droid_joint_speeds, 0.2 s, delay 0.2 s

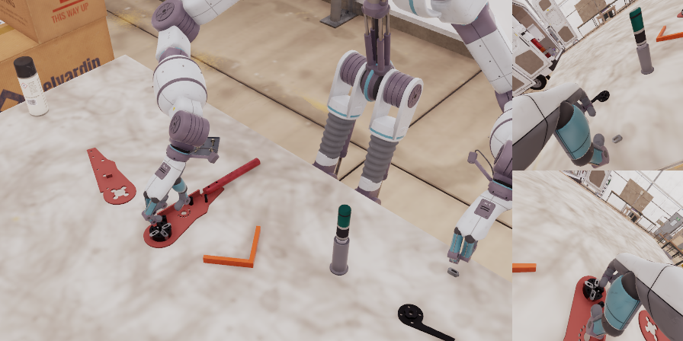R joints 63 35 -77 95 23 -67 71, 721 -92 810, 0 1 -100, 100 -7 0, 26, tips 24 26 133, 25 91 135, 8 54 93. L joints -20 23 43 123 49 -70 -16, 336 569 858, 1 0 -100, -100 -7 -1, 26, tips 24 -26 133, 25 -91 135, 9 -55 93. Torso joints 546. Base. Camera 1337 900 1970, -52 -54 -66, -70 71 -3

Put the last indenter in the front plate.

[-0.01, 0.00, 0.00, 0.00, 0.00, 0.00, 0.00, 0.78, 0.000, 0.000, 0.000, 0.000, 0.000, 0.000, 0.000, 0.000, 0.000, -0.01, -0.06, -0.09, -0.16, -0.02, 0.18, -0.13, 0.77, 0.000, 0.000, 0.000, 0.000, 0.000, 0.000, 0.000, 0.000, 0.000, 0.002, 0.000, 0.000, 0.00]
